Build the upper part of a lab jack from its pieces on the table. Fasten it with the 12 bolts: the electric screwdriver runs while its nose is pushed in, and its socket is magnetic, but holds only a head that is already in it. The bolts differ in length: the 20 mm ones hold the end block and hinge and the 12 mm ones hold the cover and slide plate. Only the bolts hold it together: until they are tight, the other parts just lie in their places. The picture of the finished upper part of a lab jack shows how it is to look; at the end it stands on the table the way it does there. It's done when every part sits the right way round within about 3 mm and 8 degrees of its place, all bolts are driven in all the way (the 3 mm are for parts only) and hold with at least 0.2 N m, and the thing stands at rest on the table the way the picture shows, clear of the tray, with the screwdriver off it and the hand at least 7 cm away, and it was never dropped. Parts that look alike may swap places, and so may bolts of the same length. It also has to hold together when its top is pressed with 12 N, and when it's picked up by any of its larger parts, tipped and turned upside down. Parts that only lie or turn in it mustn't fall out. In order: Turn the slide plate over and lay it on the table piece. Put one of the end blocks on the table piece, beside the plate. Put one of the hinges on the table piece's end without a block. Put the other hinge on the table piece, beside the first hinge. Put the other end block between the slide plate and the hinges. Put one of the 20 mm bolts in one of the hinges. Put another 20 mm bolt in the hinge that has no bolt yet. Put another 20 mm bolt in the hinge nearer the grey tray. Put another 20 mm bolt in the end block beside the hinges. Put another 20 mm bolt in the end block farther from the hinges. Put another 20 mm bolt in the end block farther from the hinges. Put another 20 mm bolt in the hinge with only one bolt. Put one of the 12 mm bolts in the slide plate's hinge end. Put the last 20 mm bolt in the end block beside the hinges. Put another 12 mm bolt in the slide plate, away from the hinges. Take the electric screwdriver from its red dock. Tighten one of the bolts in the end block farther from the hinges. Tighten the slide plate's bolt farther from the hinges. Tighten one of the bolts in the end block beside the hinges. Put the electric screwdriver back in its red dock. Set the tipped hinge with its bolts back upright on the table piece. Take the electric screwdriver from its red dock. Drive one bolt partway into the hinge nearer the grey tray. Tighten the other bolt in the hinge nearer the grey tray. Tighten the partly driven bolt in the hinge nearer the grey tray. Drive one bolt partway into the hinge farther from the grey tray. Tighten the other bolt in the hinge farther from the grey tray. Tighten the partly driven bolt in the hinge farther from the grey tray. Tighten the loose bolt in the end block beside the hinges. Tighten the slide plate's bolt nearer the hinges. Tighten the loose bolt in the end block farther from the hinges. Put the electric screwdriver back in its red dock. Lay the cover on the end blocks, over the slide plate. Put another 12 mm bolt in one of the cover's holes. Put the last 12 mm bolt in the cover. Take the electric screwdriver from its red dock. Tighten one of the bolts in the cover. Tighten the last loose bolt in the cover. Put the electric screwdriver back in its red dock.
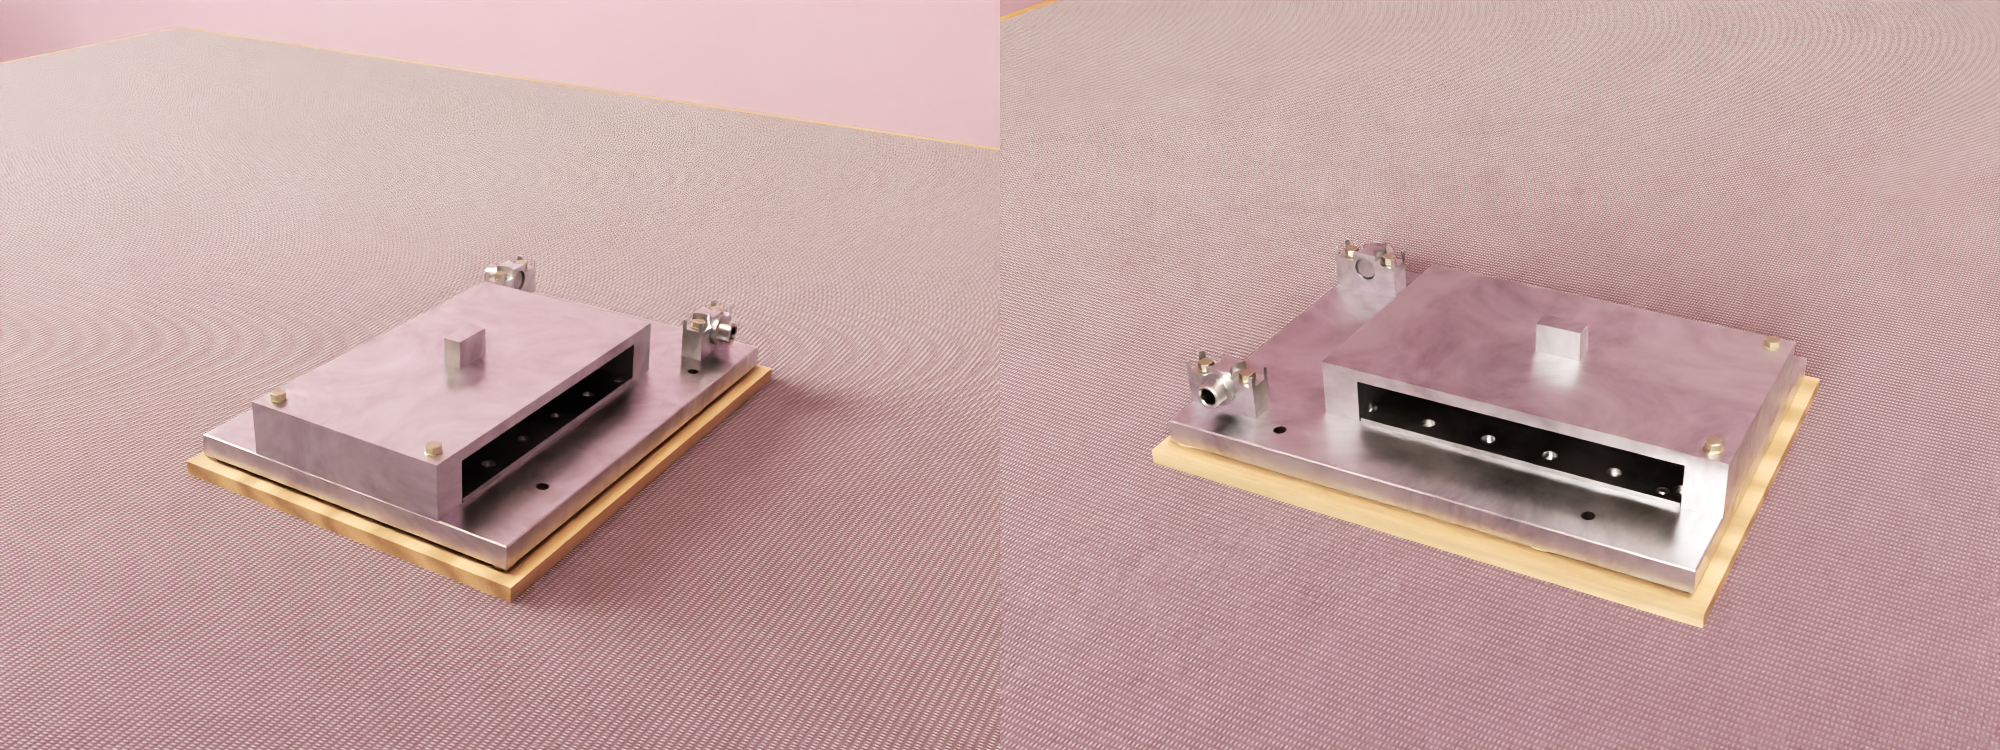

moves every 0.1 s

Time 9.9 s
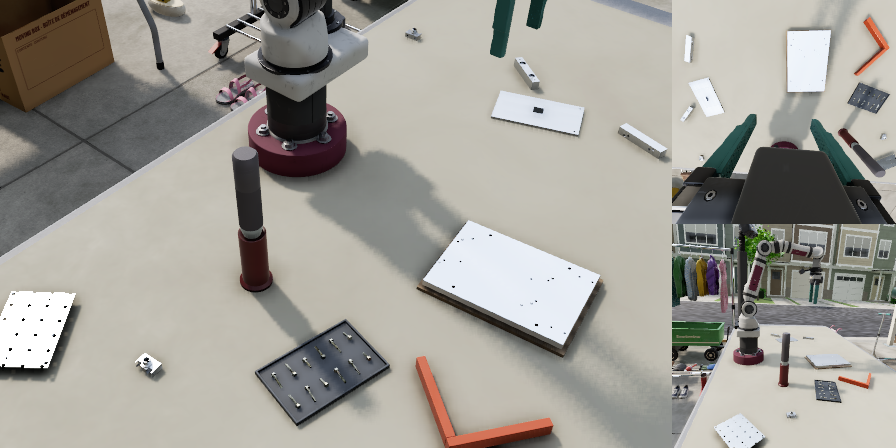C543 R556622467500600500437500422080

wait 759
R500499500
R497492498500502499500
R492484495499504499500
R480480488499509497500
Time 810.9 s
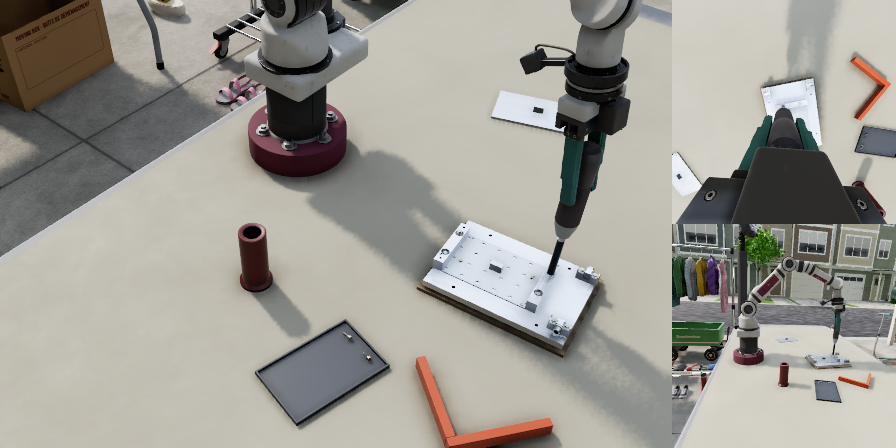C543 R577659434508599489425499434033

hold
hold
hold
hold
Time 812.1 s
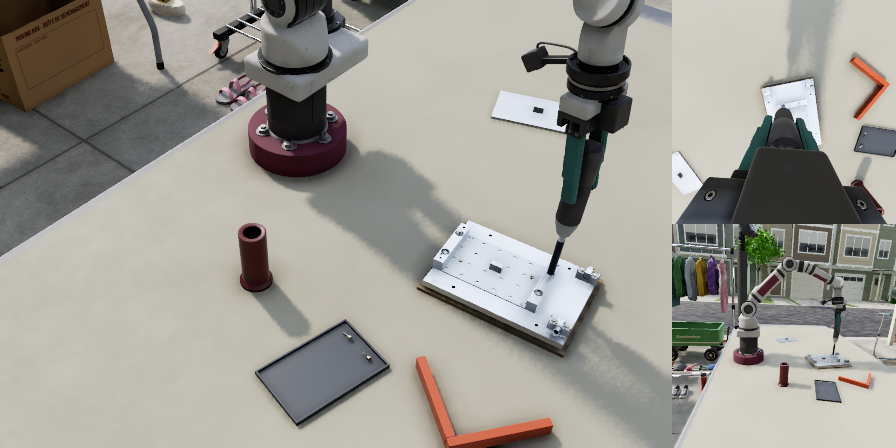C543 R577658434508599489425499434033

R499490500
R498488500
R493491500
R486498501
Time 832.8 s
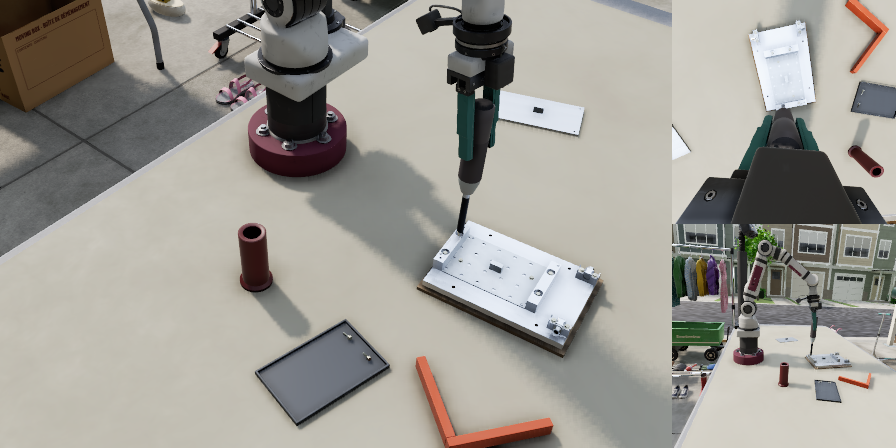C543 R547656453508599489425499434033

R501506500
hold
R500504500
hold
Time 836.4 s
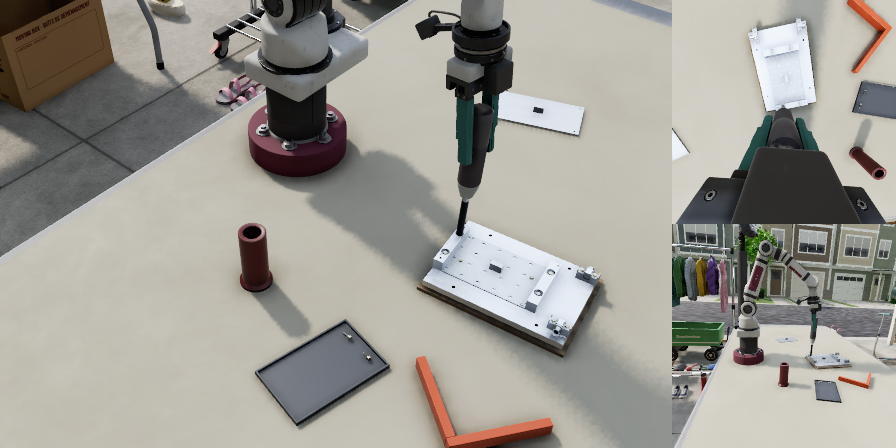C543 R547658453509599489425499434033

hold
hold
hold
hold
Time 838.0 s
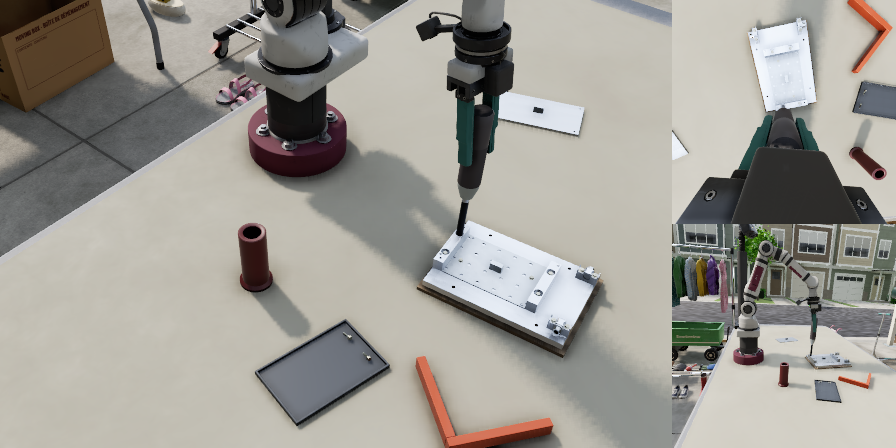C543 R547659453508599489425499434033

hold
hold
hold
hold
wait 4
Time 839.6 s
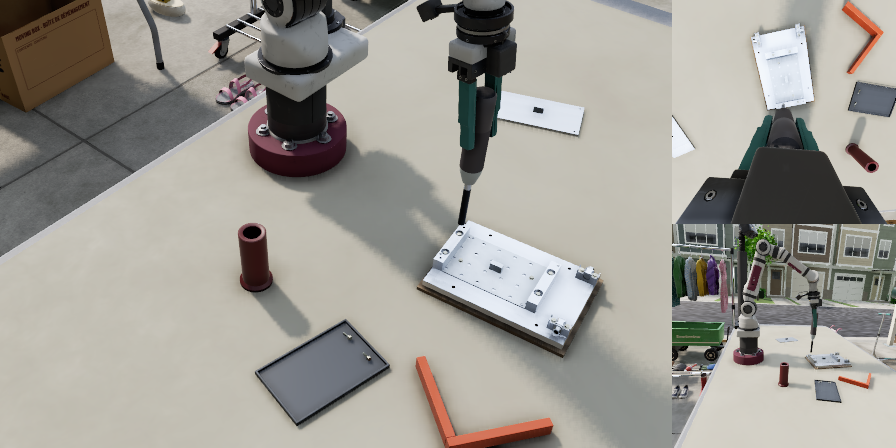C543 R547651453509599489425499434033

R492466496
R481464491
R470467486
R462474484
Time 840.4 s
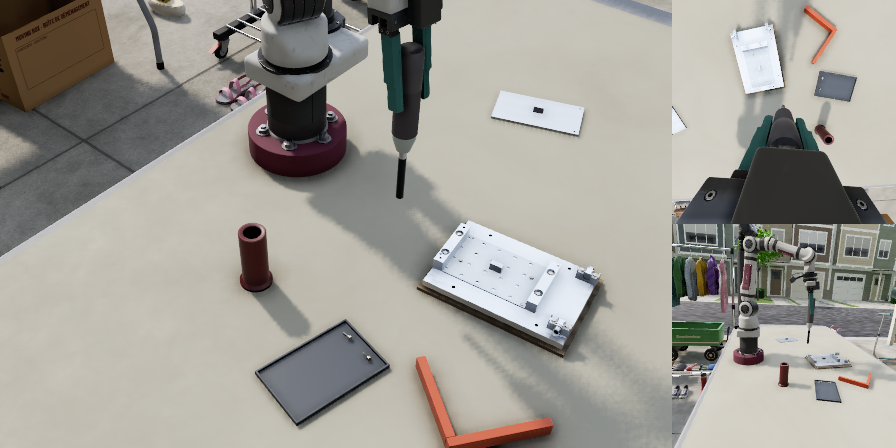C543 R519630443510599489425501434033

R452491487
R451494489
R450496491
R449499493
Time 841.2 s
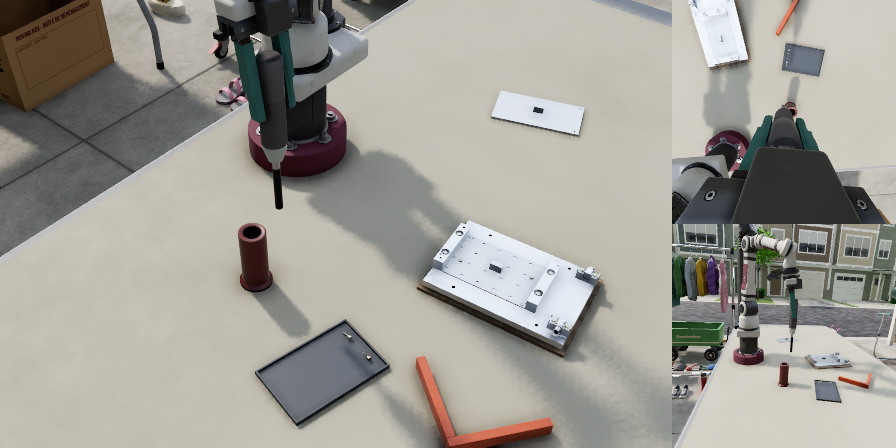C543 R479631437510599489425500434033

R466517499
R483520499
R495523499
R500527500
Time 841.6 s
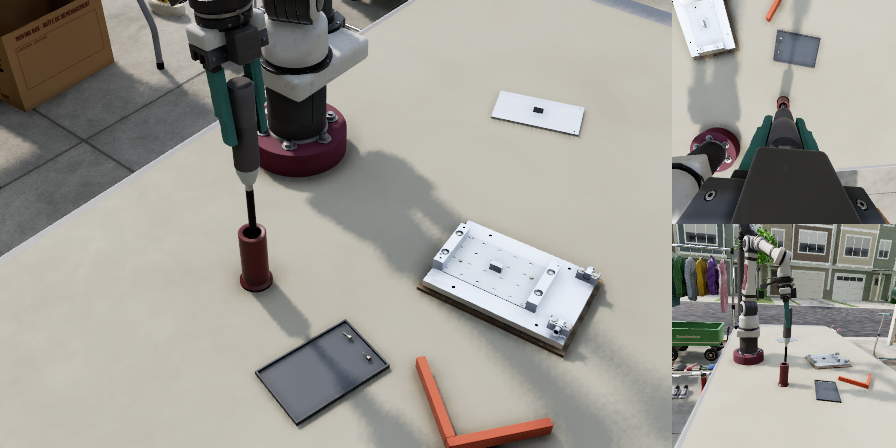C543 R472640436509599489425500434033

R500528501
R499528501
R499527501
R500526501
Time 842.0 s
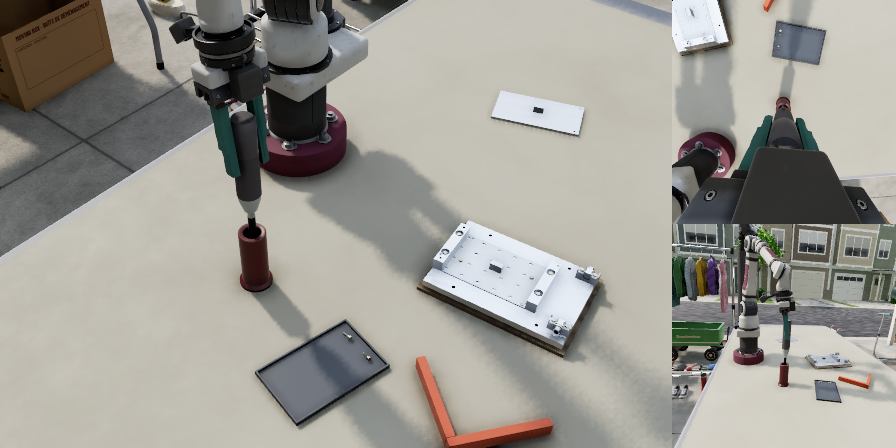C543 R472652437509599489425500434033

R500524501
R499522500
R499520500
R500518500
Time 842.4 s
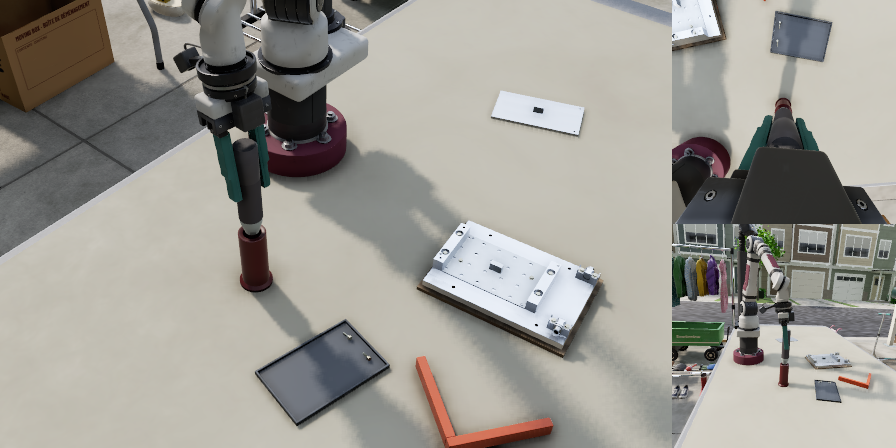C543 R472662436509599489425500434033

R501513500
hold
hold
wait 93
R501501500500500499517
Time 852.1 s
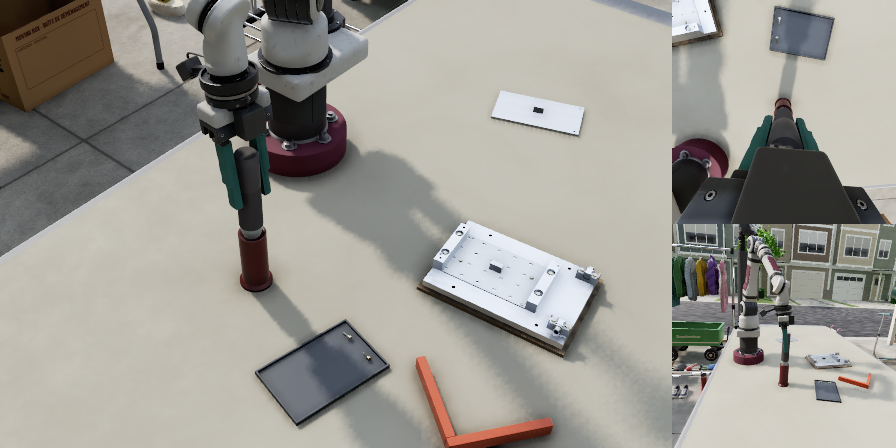C543 R472664437508599489425499434033

hold
hold
hold
R500497500
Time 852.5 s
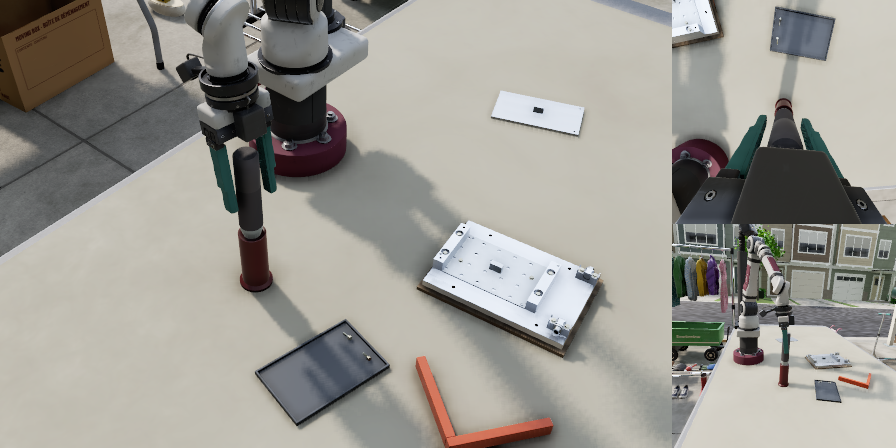C543 R472665437509599489425500434050

R500490500
R500480501
R500469501
R500459500
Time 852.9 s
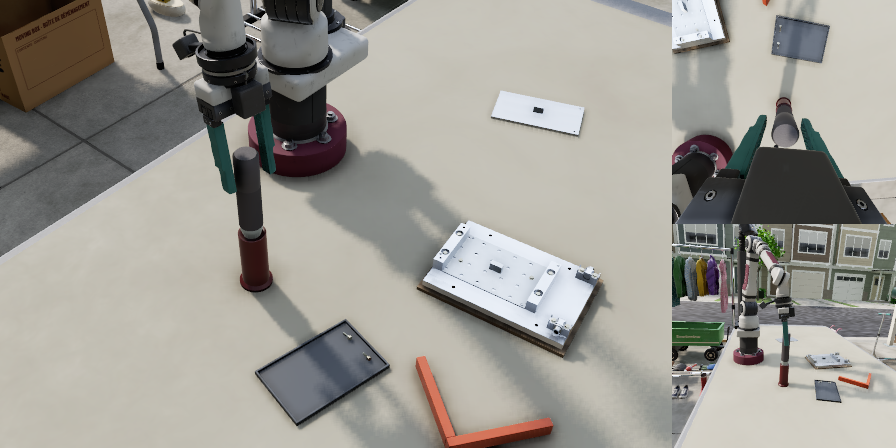C543 R472654437509599489425499434050

R500452500
R506452503500501500500
R519459506500502500500
R534469509501503500500
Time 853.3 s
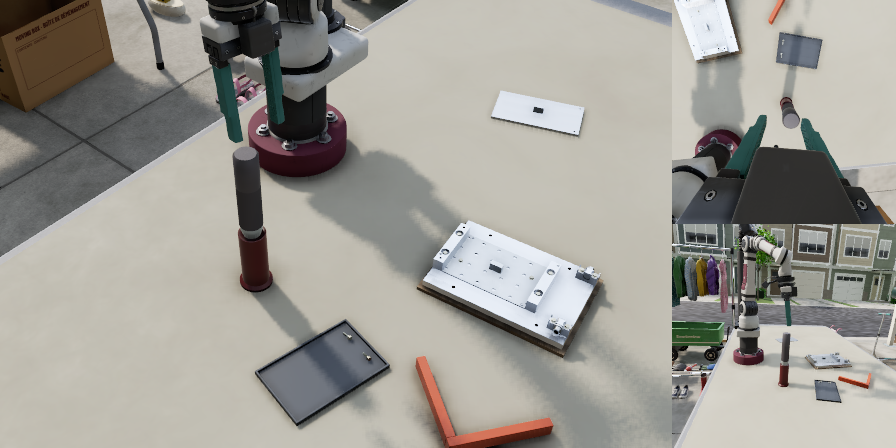C543 R477636438508599488424499435050

R545478510501503500500
R550484511501504499480
R551488512501504499500
R552491514501505499500
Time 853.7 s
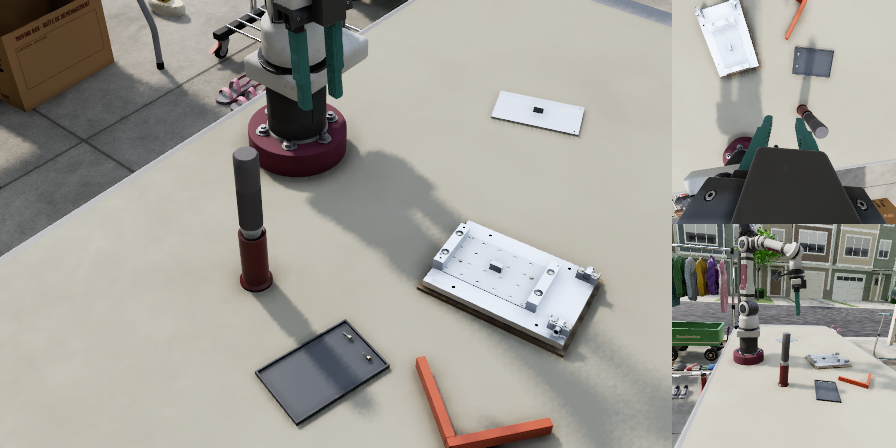C543 R495630443506599488420498439033

R552493517502506498500
R551495519502507498500
R551499520502508498500
R550503521502509498500
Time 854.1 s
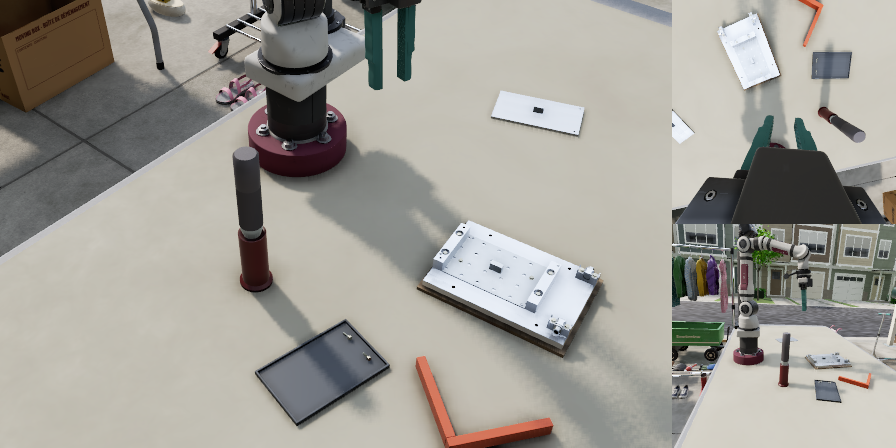C543 R516628450505599489415499448030

R548505523502511498500
R547507525502512499500
R547509527502513499500
R546511529503514498500
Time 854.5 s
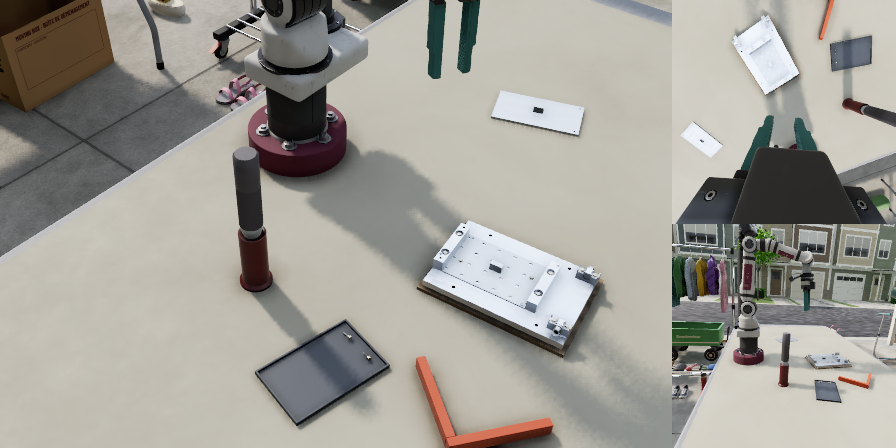C543 R538631462502600491406499466030

R545511530503514498500
R544512531503515498500
R544513532503516498500
R544515534503516498500
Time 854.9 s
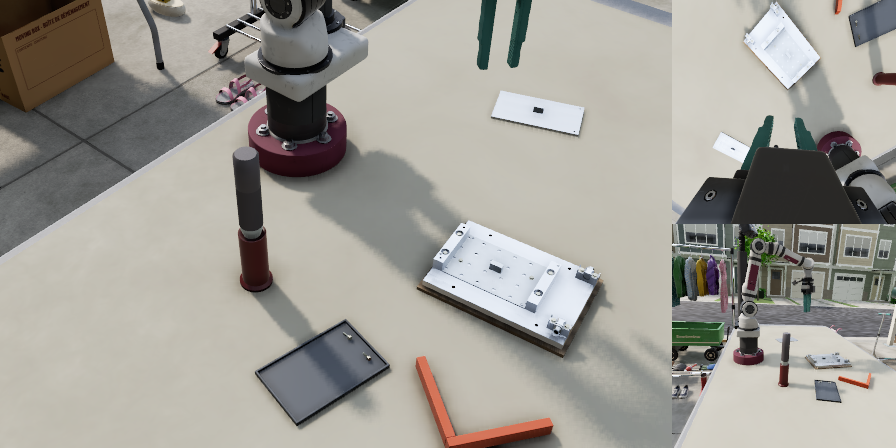C543 R553636473501600493401500485030

R543516534503516499500
R541516535503516499500
R539515536503515498500
R536515538503514498500
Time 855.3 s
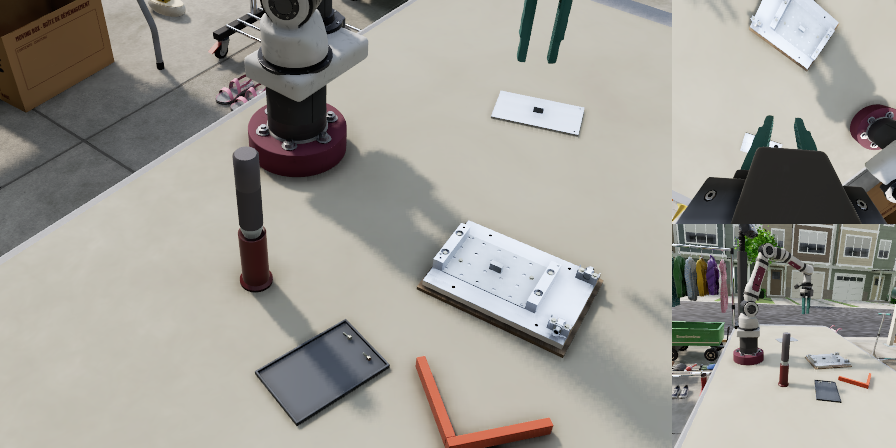C543 R570642488499600495400500507030

R533515540503513499500
R531513543503512499500
R528511546503511498500
R525509548502509498500
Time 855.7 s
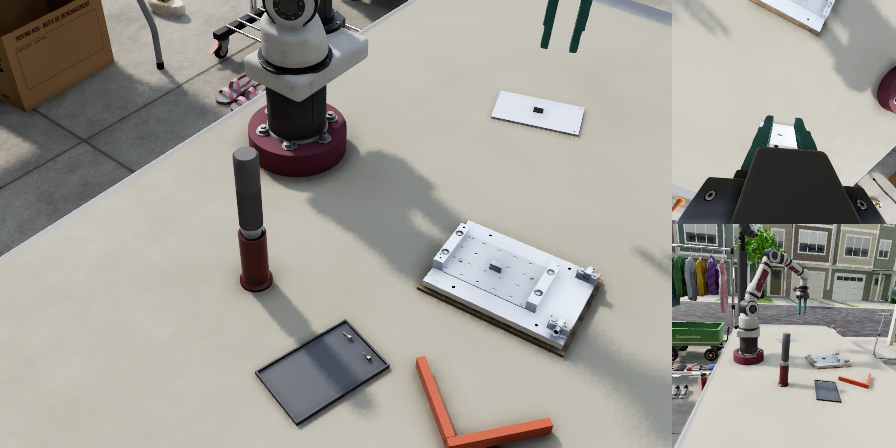C543 R583647505499600498403499525030

R521507551502507499500
R516508552502504499500
R512513552502502499500
R510521548501502499500
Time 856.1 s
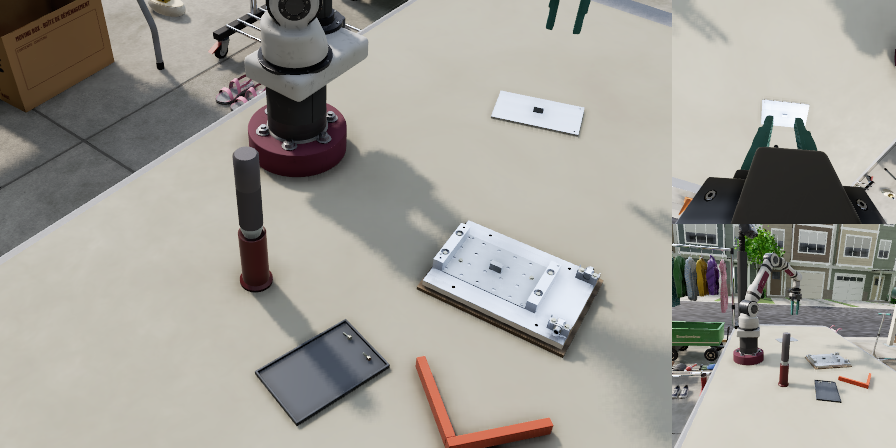C543 R590651526499600499405499532030

R508531541
R507540533
R505546525
R504550519502501499500
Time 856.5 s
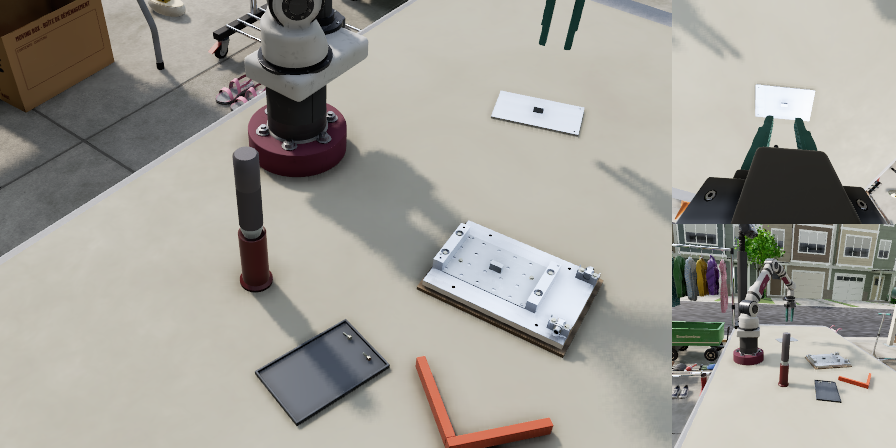C543 R592666540499600499406499533030

R502553513
R501553508
R501550504
R500544502
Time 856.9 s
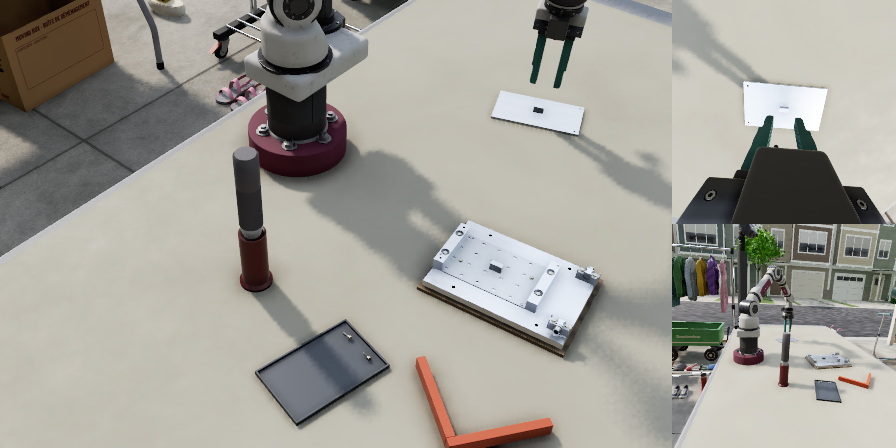C543 R593688544499600500406499534030

R500534501
R501521501
R501509500
R500503500
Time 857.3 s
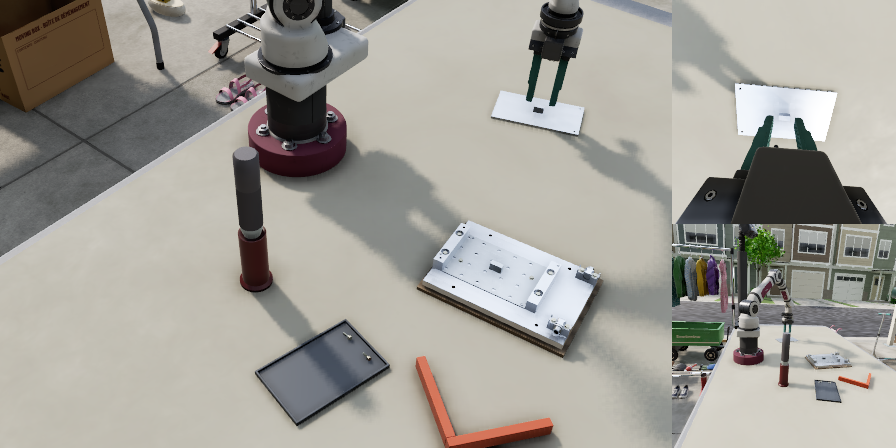C543 R593698544499600500406499534030

R500501500500500500500
hold
hold
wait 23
R500502500
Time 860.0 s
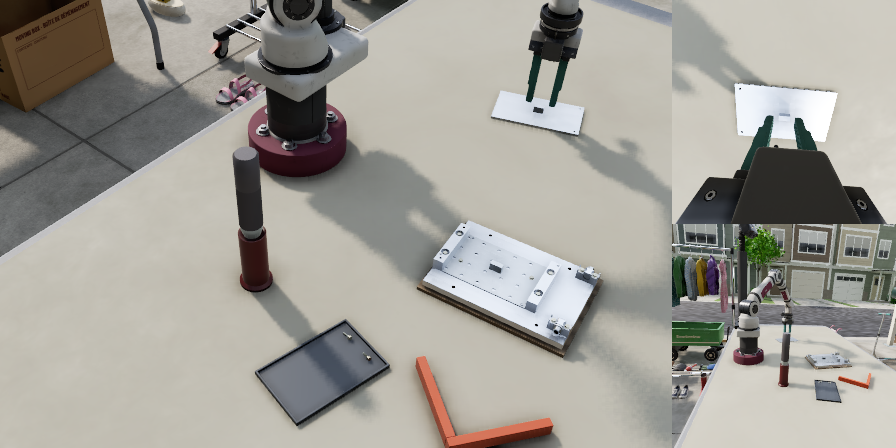C543 R593698544499600500406499534030

R500508500
R500511500
R500511500
R500507500
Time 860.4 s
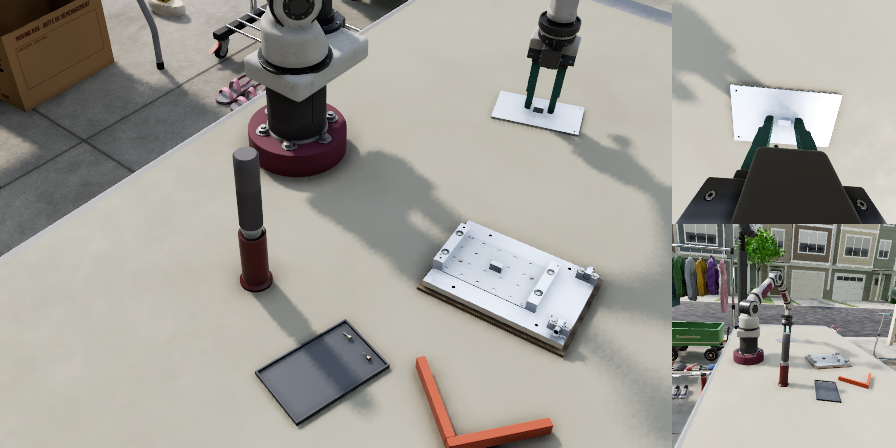C543 R593702544499600500406499534030

R500503500
hold
hold
R500500500500500500470
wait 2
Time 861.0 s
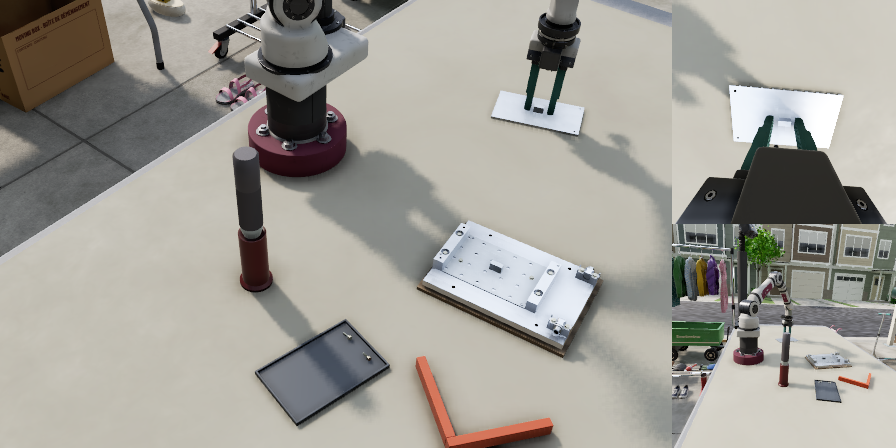C543 R593703544499600500406499534026

hold
hold
hold
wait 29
R500496499
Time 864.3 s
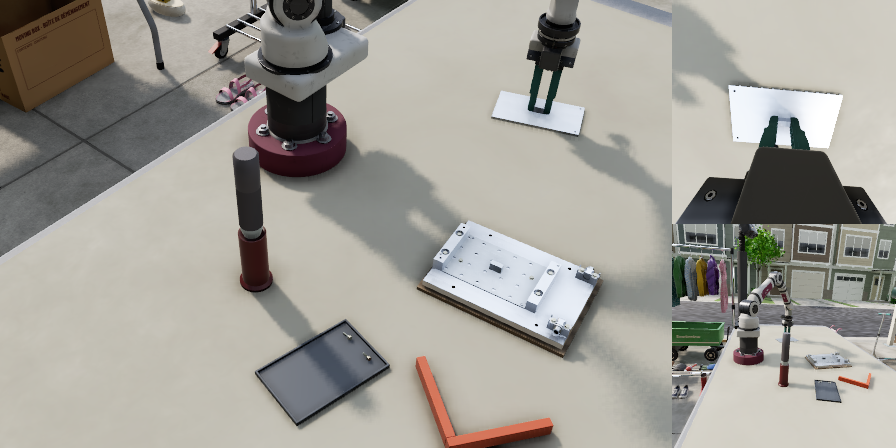C543 R593703544499600500406499534017

R500489499
R500479498500498500500
R499469495500496500500
R495467486500488500500
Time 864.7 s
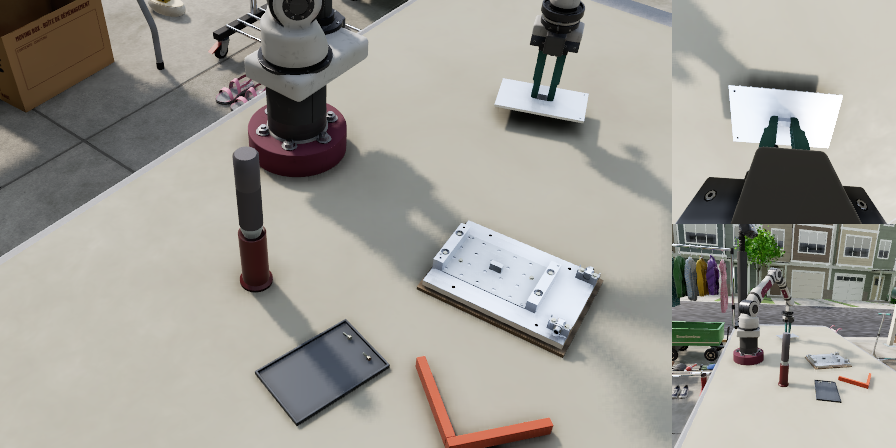C543 R593693543500600501404500529017

R491472475499479500500
R489479468499473501500
R488484465499470501500
R487487464499470501500
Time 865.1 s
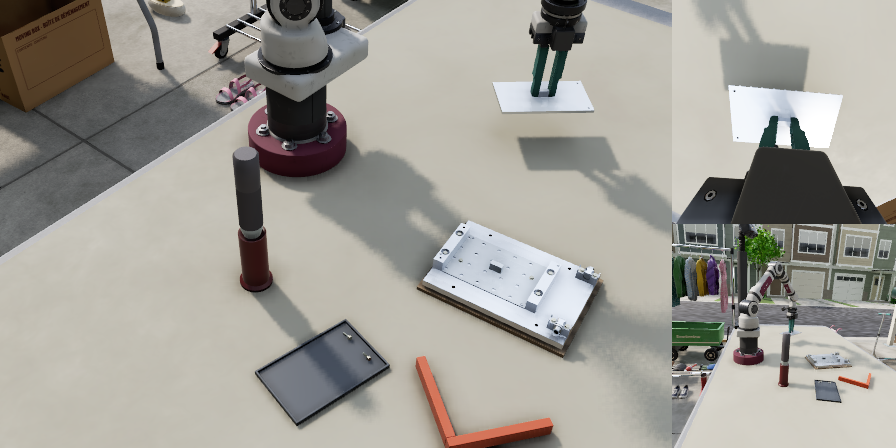C543 R588684529500600501400500490017

R487489464499470501500
R487491463499470501500
R487492462499470501500
R486493461499470500500
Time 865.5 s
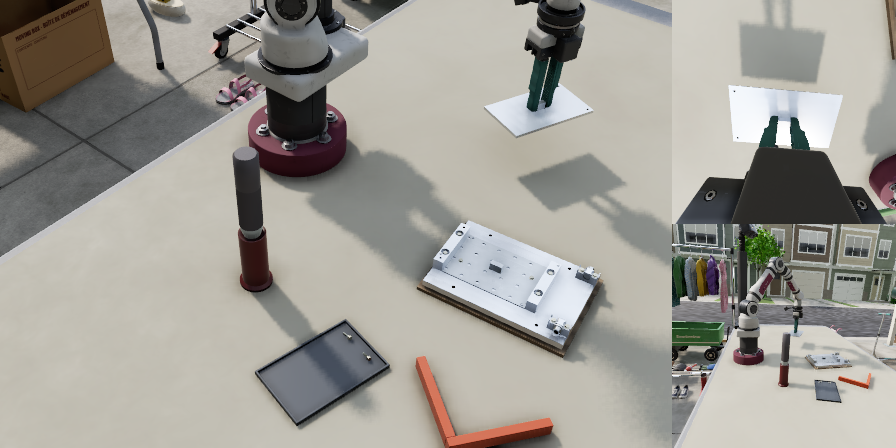C543 R584681516500600501411500454017

R485494461499470500500
R485496461499470501500
R486496461498471501500
R486497461498471501500
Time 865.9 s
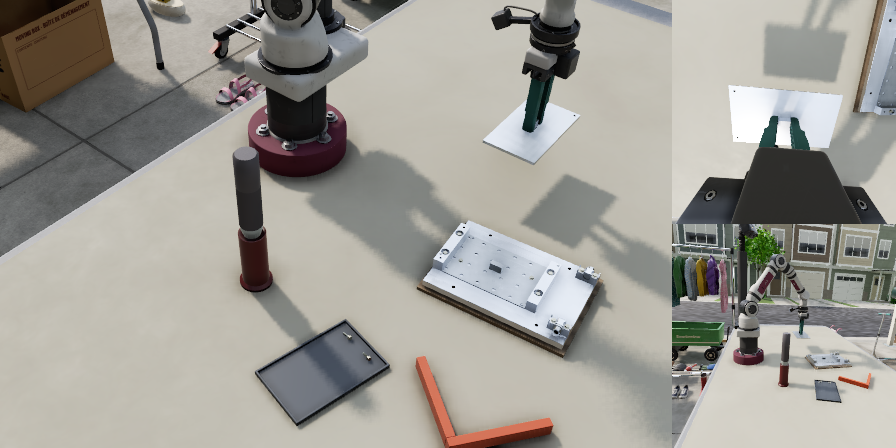C543 R577679497500600500442500418017

R487498460499470500500
R486499460499470501500
R486499460499470501500
R487499460499470501500
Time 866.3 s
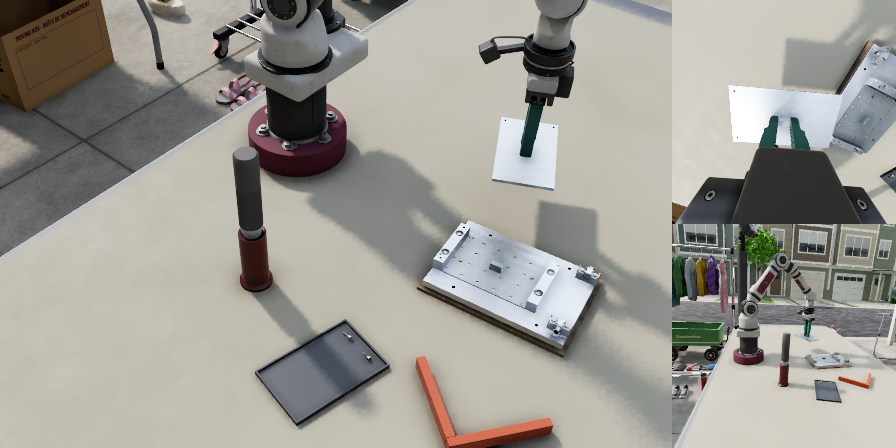C543 R573678483500600500477500403017

R488500460499470500500
R488501461499470500500
R488503461498470500500
R487504462498471500500
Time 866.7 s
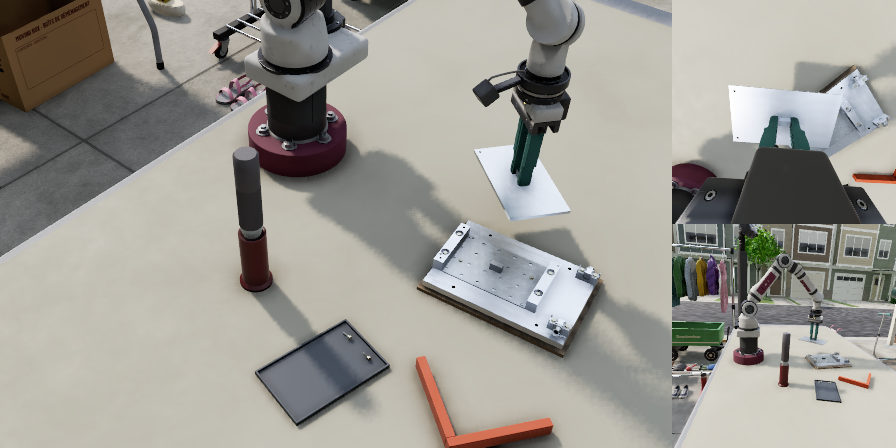C543 R567679465501600500525500403017

R487505463499471500500
R487505464499470501500
R487507464499470501500
R487509465499470500500
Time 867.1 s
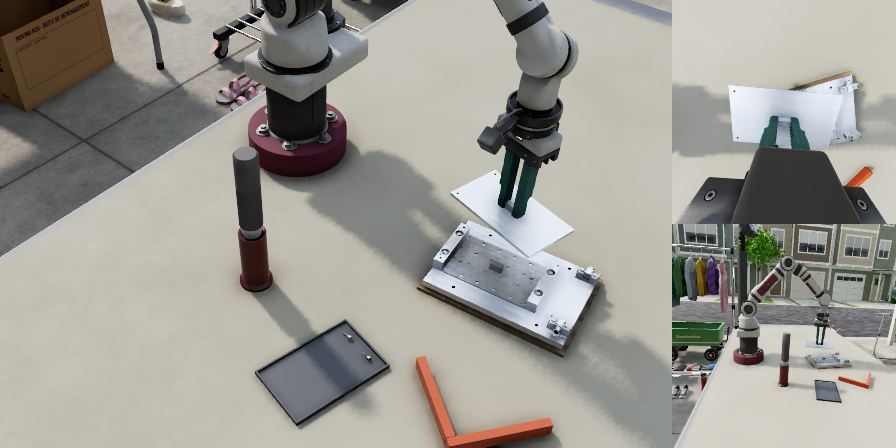C543 R562682450500600500563500422017

R488511466499470500500
R490515472499475500500
R493520481499484500500
R496519489499491500500
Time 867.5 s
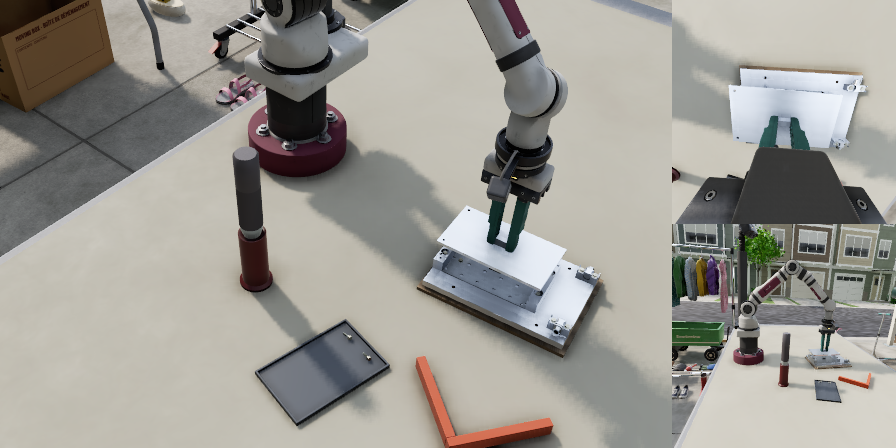C543 R559689440501600500583500445017

R498515495
R500509498
hold
hold
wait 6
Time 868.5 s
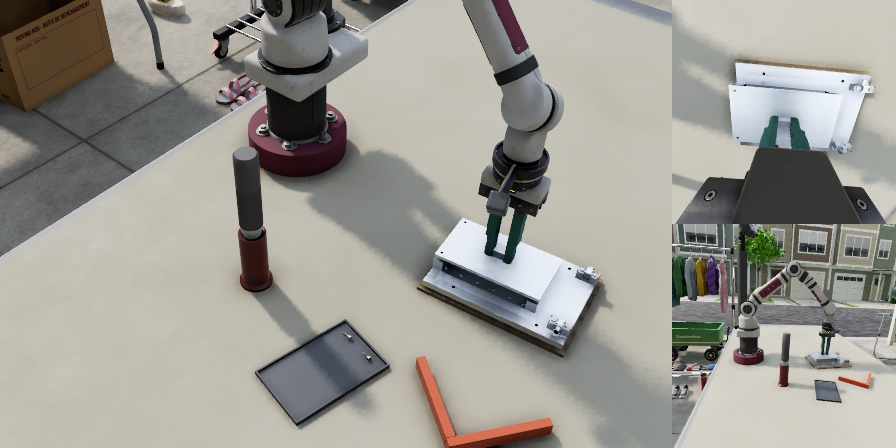C543 R559692439501600500584499446017

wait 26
R500500500
R500502501
R500503501
R500503500
R500502500
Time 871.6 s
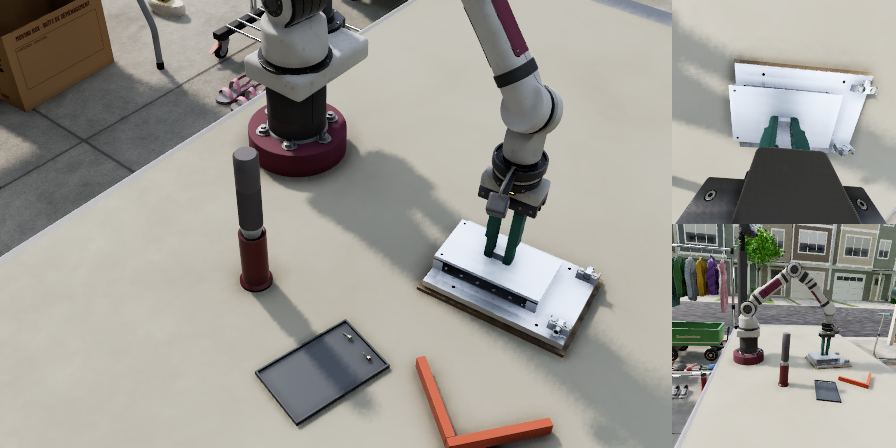C543 R559693439501600500584499446017

R500502500
hold
hold
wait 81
R501501500500500500515
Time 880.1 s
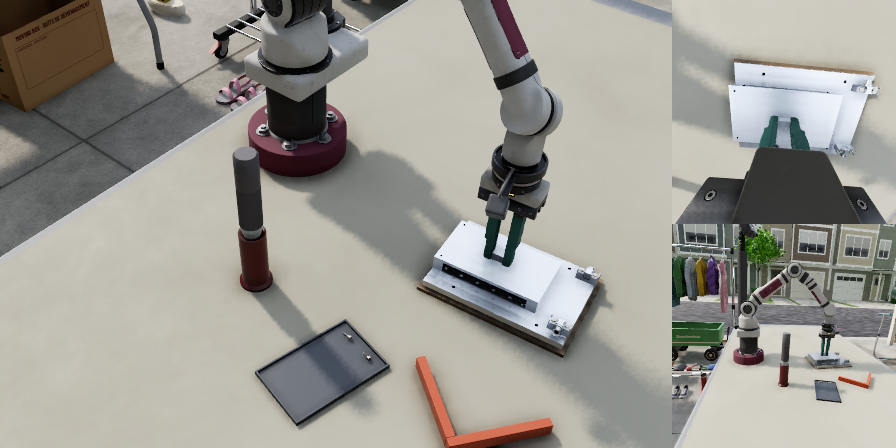C543 R558694439501600500584499446017

R501501500500500500510
hold
hold
R500498500
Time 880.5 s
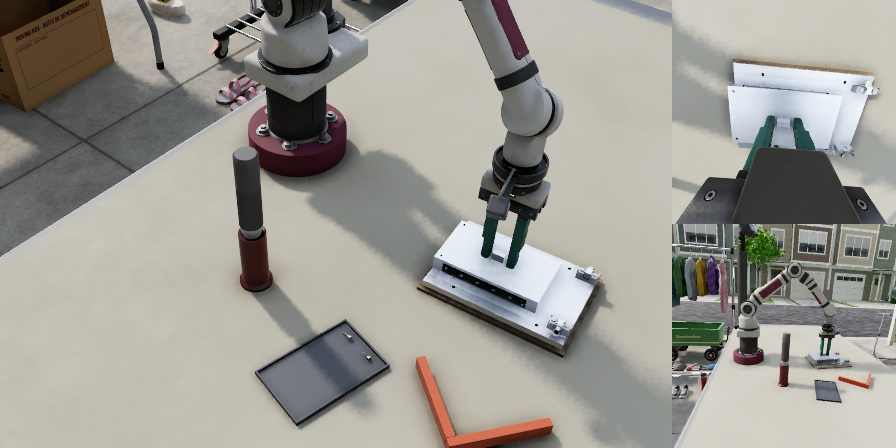C543 R559694439501600500584499446027

R499493499
R497487498500501500500
R492482493500502500500
R484481487500504500500
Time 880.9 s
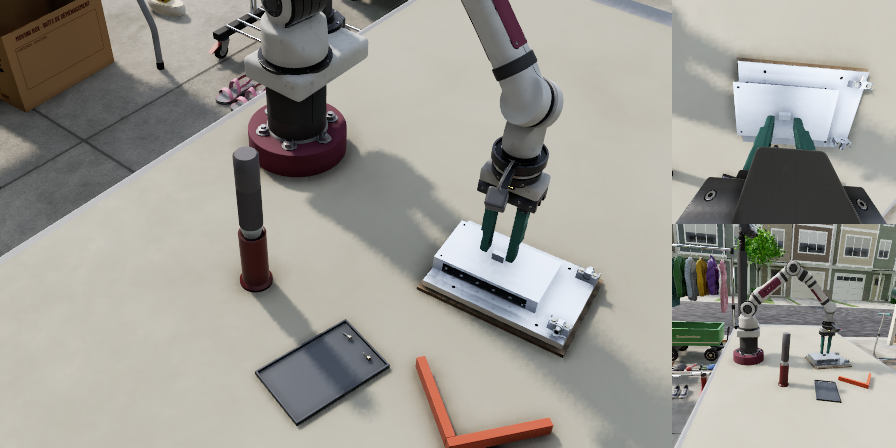C543 R557689438501600500584499445027

R473485479500507500500
R465490474500509500494
R461495471500510501500
R459498470500510501500
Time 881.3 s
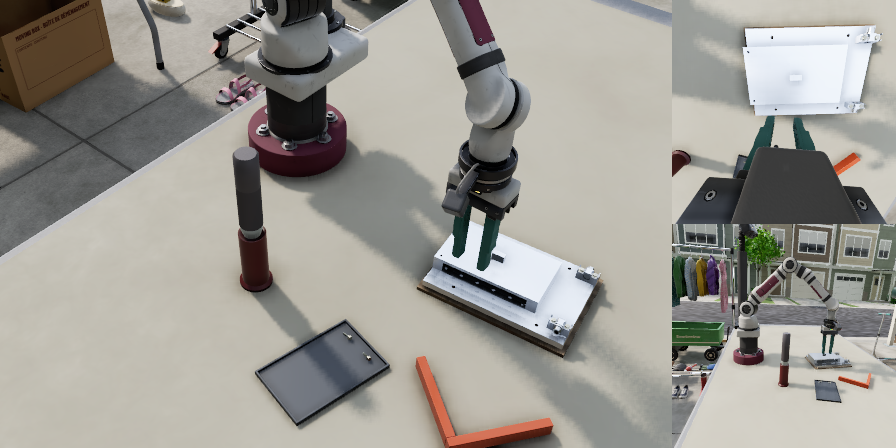C543 R546684429502600500578499437027

R460501470500510501500
R461503469500510501500
R461506469499510501500
R461509469499510501500
